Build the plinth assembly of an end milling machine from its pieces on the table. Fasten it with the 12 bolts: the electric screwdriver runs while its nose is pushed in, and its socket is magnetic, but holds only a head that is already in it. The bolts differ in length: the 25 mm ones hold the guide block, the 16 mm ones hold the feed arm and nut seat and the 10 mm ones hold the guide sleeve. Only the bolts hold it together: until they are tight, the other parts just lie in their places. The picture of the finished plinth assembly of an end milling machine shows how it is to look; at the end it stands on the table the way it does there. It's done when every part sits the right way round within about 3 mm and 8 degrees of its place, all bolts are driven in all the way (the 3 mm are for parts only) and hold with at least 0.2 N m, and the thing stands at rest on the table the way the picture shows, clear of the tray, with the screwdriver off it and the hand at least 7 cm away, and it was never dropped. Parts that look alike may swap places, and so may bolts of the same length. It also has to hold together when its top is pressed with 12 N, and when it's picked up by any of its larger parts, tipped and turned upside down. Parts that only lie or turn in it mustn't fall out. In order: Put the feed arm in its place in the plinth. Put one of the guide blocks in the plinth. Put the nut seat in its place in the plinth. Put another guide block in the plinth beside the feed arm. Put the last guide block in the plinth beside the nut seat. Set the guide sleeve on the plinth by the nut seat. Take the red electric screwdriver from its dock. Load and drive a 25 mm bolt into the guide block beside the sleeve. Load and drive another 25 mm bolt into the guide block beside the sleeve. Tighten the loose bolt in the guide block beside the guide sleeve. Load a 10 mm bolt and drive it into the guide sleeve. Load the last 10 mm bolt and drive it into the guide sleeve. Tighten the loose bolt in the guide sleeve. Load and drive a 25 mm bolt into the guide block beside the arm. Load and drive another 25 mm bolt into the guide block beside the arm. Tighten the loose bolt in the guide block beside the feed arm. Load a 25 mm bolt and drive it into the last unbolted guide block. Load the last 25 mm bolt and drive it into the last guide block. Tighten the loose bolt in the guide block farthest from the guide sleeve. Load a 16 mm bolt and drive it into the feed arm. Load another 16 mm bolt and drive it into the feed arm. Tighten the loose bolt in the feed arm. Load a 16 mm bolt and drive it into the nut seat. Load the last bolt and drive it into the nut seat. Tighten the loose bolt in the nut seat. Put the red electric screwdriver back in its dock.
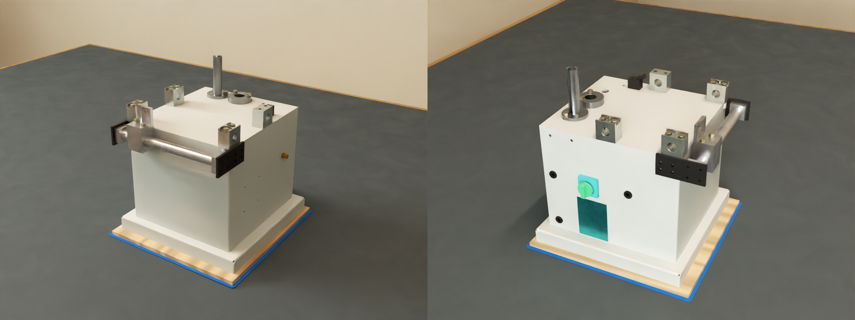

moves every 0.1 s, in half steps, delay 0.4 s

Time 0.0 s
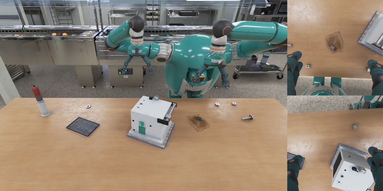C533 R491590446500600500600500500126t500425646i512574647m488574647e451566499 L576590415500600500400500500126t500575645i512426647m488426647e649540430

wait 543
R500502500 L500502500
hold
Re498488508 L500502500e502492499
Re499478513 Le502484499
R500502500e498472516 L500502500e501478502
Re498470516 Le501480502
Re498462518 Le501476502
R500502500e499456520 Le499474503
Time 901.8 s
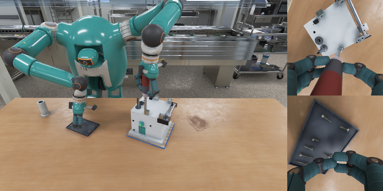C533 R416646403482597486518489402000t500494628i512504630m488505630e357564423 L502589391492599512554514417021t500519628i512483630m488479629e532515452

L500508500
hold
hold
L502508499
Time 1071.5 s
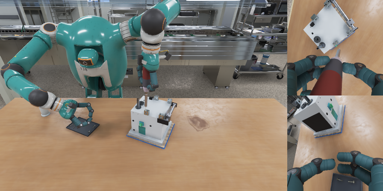C533 R434629397569571514480537409001t500492625i512511627m488510628e333581432 L508578384493599514543515411021t500519629i512483630m488479630e528516449

R424534530478472568500 L511520498499498498500
R435534522484474559500 L502512499
R455530516491482540500 L500506500
R478524510496492519500
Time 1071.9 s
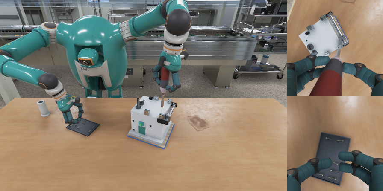C533 R417636404527596505487509401011t500485629i512514630m488514631e333568428 L520579383492599514553516417021t500519629i512483630m488479630e530517449

R492516506500496507500
hold
hold
hold
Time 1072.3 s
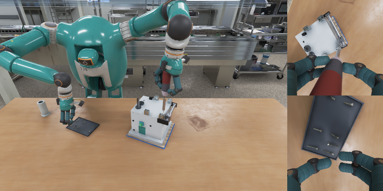C533 R404643407491600496502496400012t500485629i512514630m488514631e339562425 L521581382492599513554515417021t500519629i512483630m488479630e531518449

hold
hold
hold
hold
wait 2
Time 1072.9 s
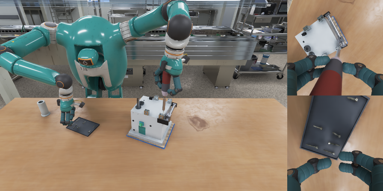C533 R404644408489599496503497400012t500485629i512514630m488514631e340563425 L521581382492599513554515417021t500519629i512483630m488479630e531518449

hold
hold
hold
Lt500488493m500510495
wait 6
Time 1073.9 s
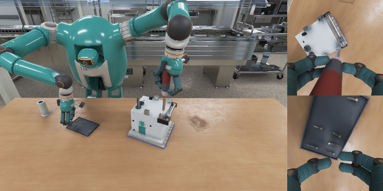C533 R404644408489599496503497400012t500485629i512514630m488514631e340563425 L521581382492599513554515417021t500519629i512483630m488479630e531518449

hold
hold
hold
hold
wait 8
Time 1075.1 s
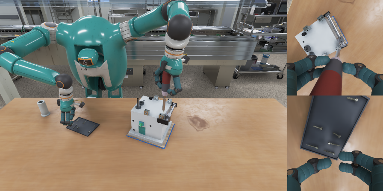C533 R404644408489599496503497400012t500485629i512514630m488514631e340563425 L521581382492599513554515417021t500519629i512483630m488479630e531518449

hold
hold
hold
hold
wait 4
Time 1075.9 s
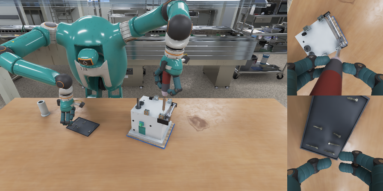C533 R404644408489599496503497400012t500485629i512514630m488514631e340563425 L521581382492599513554515417021t500519629i512483630m488479630e531518449

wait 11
L500500500
L501502502
L500502500498500501500
L500502500
L500502500
L500504500
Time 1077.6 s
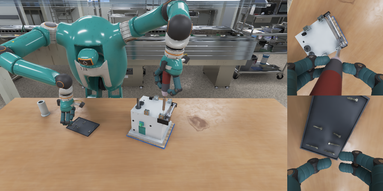C533 R404644408489599496503497400012t500485629i512514630m488514631e340563425 L521581382492599513554515417021t500519629i512483630m488479630e531519449

L500504500
L500506500
L500506500
L500508500
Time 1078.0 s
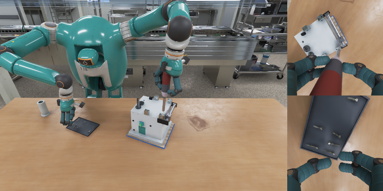C533 R404644408489599496503497400012t500485629i512514630m488514631e340563425 L521582382492599512554515417021t500519629i512483630m488479630e531519450

L500508500
L498508501
L498506501
L498506501
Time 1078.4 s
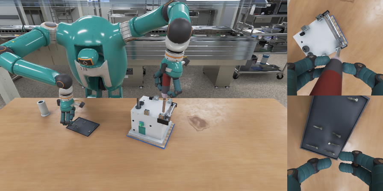C533 R404644408489599496503497400012t500485629i512514630m488514631e340563425 L521584382492599512554515417021t500519629i512483630m488479630e532519450

L498504501
L498502501
L499500498
L501500497
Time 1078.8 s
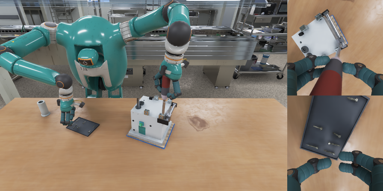C533 R404644408489599496503497400012t500485629i512514630m488514631e340563425 L521586382492599512554515417021t500519629i512483630m488479630e532520449

L503500498
L503500501
L501500504
hold
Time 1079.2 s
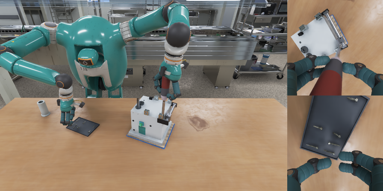C533 R404644408489599496503496400012t500485629i512514630m488514631e340563425 L521587382492599512554515417021t500519629i512483630m488479630e532520449

L497500502
L497502499
L498502497
L502502496
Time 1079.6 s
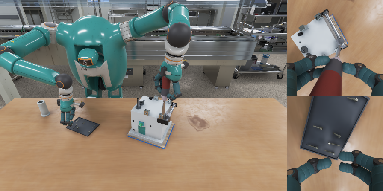C533 R404644408489599496503497400012t500485629i512514630m488514631e340563425 L521587383492599512554515417021t500519629i512483630m488479630e532520450

L503502498
hold
L501502502
hold
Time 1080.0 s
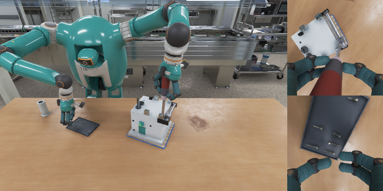C533 R404644408490599496503497400012t500485629i512514630m488514631e340563425 L521587382492599512554515417021t500519629i512483630m488479630e532520449

hold
hold
hold
hold
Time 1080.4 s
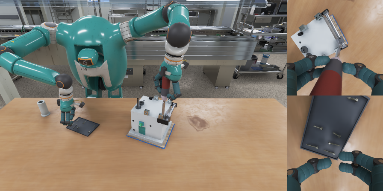C533 R404644408490599496503497400012t500485629i512514630m488514631e340563425 L521587382492599512554515417021t500519629i512483630m488479630e532520449

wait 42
L500498500
L501496502
hold
L500498500
hold
L497500499
L497500499
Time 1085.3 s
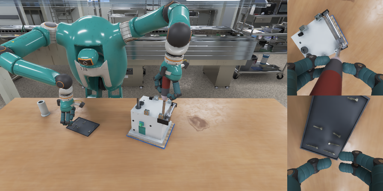C533 R404644408489599496503497400012t500485629i512514630m488514631e340563425 L521586383492599512554515417021t500519629i512483630m488479630e532520450

L498500497
L501500497
L504500499
L504500502
L502500503
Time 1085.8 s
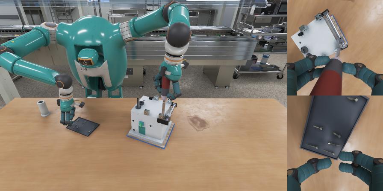C533 R404644408489599496503496400012t500485629i512514630m488514631e340563425 L521587383492599512554515417021t500519629i512483630m488479630e532520449

L498500504
L497500502
L496500498
L498500497
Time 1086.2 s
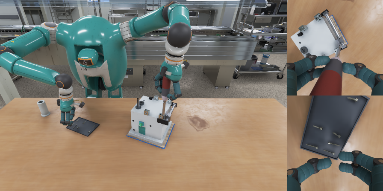C533 R404644408489599496503497400012t500485629i512514630m488514631e340563425 L521587383492599512554515417021t500519629i512483630m488479630e532521449

hold
L503500501
hold
hold
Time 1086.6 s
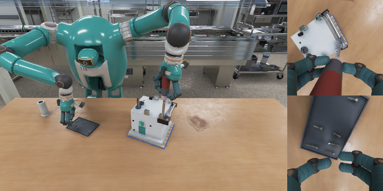C533 R404644408489599496503496400012t500485629i512514630m488514631e340563425 L521587383492599512554514417021t500519629i512483630m488479630e532520450

hold
hold
hold
hold
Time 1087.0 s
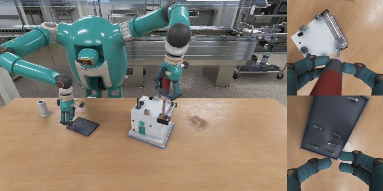C533 R404644408489599496503497400012t500485629i512514630m488514631e340563425 L521587383492599512554515417021t500519629i512483630m488479630e532520450

hold
hold
hold
hold
hold
hold
hold
hold
hold
hold
hold
hold
hold
hold
hold
hold
hold
hold
hold
hold
hold
hold
hold
hold
hold
hold
hold
hold
hold
hold
hold
Lm500511494
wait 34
Lt500488494
hold
hold
hold
hold
hold
R501502502498498501500t500501500i500499500
R506510501497492502500 L499502498
R510520501495486503500m500499500 L499504498
R512530499493478504500t500503499i500498499m500498499 L499506498
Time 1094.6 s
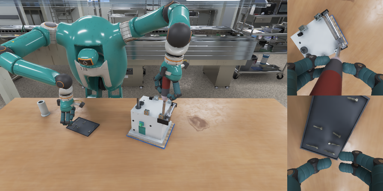C533 R404644408489599496503497400012t500485629i512514630m488514631e340563425 L521587383492599512554514417021t500519629i512483630m488479630e532520450

R511534498494478506500t500504498i500497498m500496498 L500508500
R509530499498484504500t500505498m500496498 L498510501
R504522499498492501500t500499501i500500501m500500501 L500510500
R501514502 L500510500
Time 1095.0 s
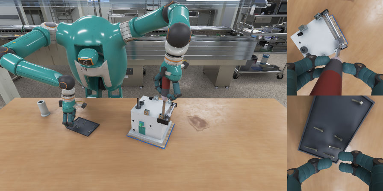C533 R405648408488599492513493401010t500486629i512513630m488513631e343565425 L521587382492599512554514417021t500519629i512483630m488479630e532521449

R500508500 L500512500
hold
hold
L500510500
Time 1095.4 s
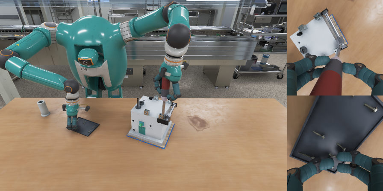C533 R406653408487598489521492403006t500488629i512512630m488511630e346567425 L521587382492599512554514417021t500519629i512483630m488479629e532521449

hold
L500510500
hold
Ri500501501 L500510500
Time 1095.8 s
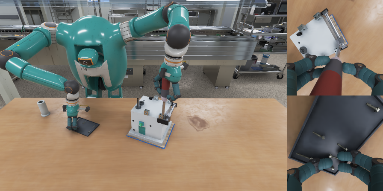C533 R406654408487599489521492403008t500487629i512512630m488512631e346568425 L521588382492599512554514417021t500519628i512483630m488479629e532521449

hold
hold
hold
hold
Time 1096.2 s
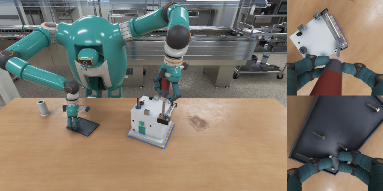C533 R406654408487599489521492403008t500487629i512512630m488512631e346568425 L521588382492599512554514417021t500519628i512483630m488479629e532521449

hold
hold
hold
hold
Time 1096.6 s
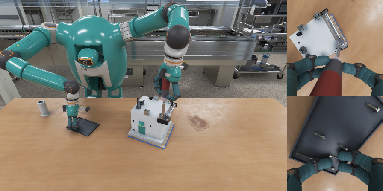C533 R406654408487599489521492403008t500487629i512512631m488512631e346568425 L521588382492599512554514417021t500519628i512483630m488479629e532521449

hold
hold
hold
R502502499
